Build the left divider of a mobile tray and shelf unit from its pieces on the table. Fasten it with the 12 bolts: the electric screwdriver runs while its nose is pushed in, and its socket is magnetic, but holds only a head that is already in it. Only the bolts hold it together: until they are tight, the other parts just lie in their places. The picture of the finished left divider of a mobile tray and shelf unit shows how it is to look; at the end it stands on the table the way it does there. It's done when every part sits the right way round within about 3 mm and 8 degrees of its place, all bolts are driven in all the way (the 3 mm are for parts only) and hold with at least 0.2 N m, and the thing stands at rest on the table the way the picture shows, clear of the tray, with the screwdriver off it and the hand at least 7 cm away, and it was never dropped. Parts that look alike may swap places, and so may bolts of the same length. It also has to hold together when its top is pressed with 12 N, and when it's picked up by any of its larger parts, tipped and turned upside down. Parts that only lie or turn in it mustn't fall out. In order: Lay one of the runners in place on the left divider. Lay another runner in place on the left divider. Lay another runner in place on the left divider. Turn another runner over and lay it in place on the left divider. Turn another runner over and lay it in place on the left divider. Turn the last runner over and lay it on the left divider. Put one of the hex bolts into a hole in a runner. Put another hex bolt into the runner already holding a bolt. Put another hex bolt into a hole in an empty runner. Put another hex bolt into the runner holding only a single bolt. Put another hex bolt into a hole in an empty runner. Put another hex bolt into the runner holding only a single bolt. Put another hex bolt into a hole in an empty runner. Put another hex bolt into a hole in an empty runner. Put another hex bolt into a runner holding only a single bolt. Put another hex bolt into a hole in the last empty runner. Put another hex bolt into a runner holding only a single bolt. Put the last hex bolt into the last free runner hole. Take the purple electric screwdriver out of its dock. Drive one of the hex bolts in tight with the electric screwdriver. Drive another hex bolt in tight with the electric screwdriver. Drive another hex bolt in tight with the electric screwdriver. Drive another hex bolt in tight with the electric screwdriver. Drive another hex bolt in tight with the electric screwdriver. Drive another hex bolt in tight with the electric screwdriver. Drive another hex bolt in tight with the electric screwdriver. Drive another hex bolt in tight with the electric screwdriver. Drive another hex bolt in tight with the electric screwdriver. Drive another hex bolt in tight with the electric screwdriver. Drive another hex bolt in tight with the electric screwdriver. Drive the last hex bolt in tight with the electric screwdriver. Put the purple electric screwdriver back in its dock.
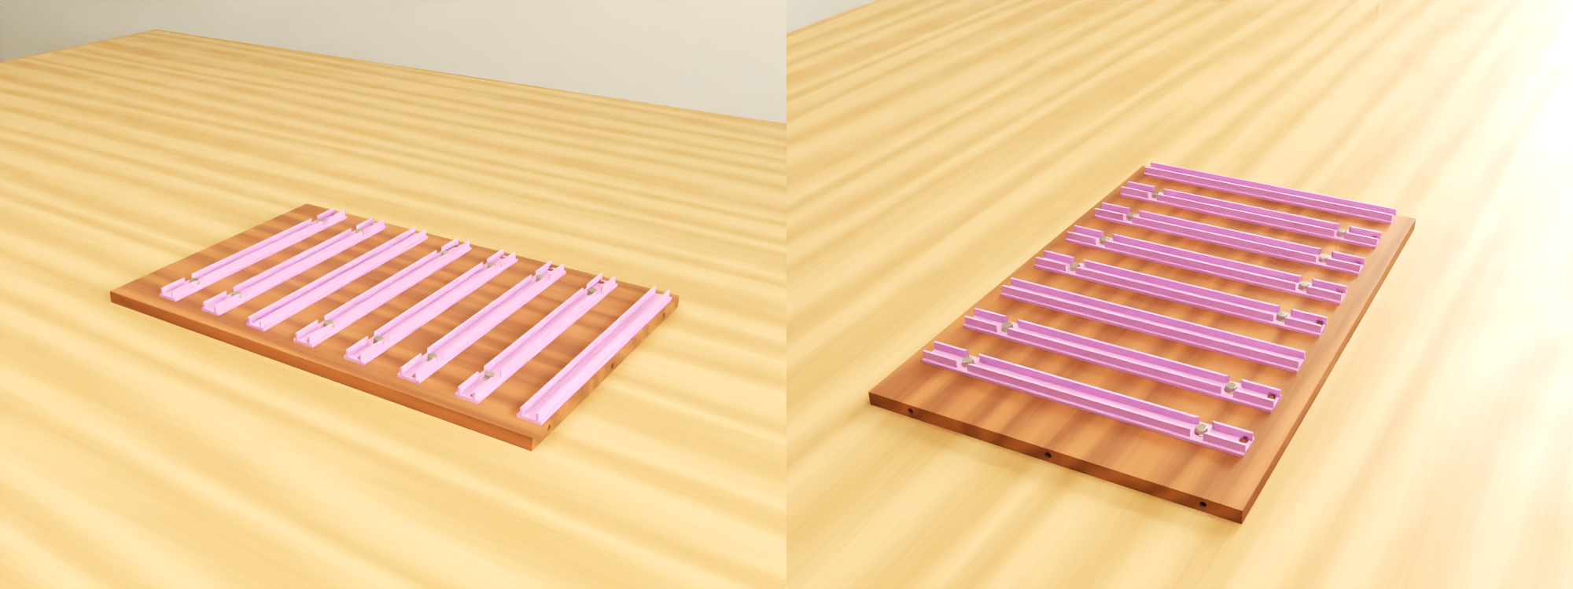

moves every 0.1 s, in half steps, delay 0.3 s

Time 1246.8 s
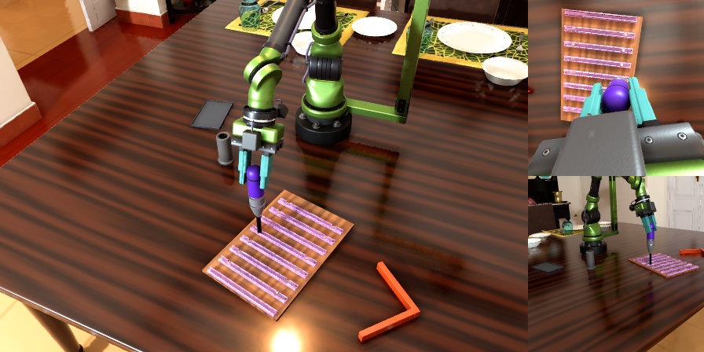C543 R490662419487594467407500536035e531578501

hold
hold
hold
hold
hold
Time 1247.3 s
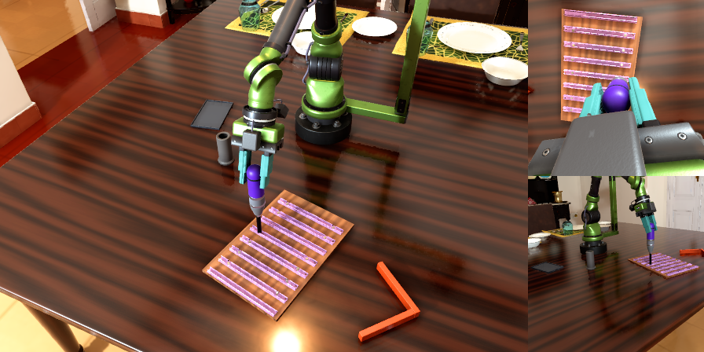C543 R490662419487594467407500536035e531578501

hold
hold
hold
hold
hold
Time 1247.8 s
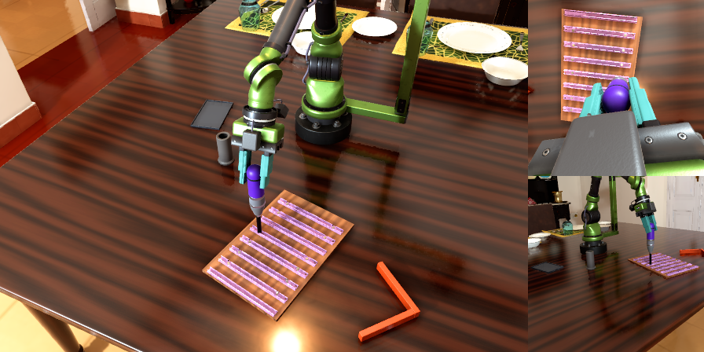C543 R490662419487594467407500536035e531578501

hold
hold
hold
hold
hold
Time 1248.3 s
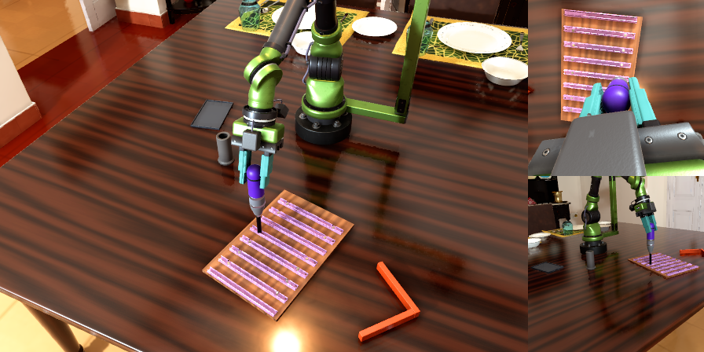C543 R490662419487594467407500536035e531578501

hold
hold
hold
hold
hold
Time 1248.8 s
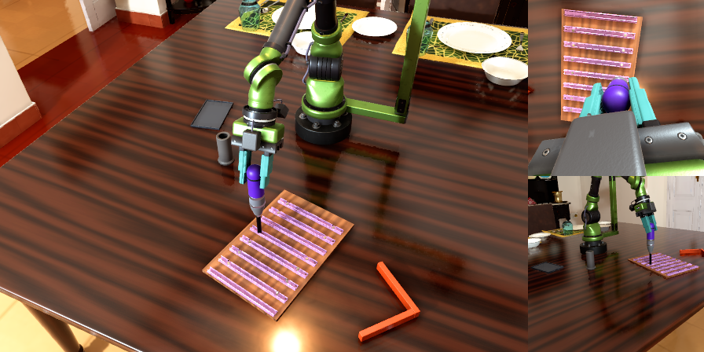C543 R490662419487594467407500536035e531578501

hold
hold
hold
hold
hold
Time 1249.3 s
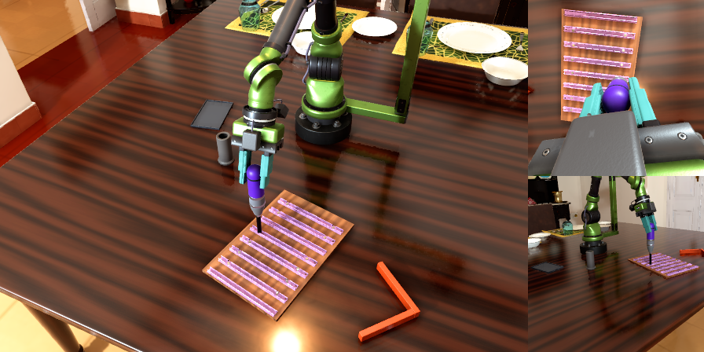C543 R490662419487594467407500537035e531578501

hold
R500506500
R500498500
R502492498502500502500
R506496492506500504500
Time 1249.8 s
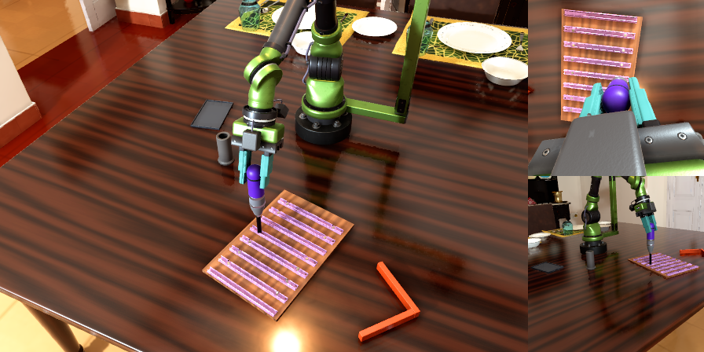C543 R490662419487594467407500537035e531578501

R511500485512500507500
R517502477515500511500
R522502473519500515500
R522504473519500515500
R517504477515500511500
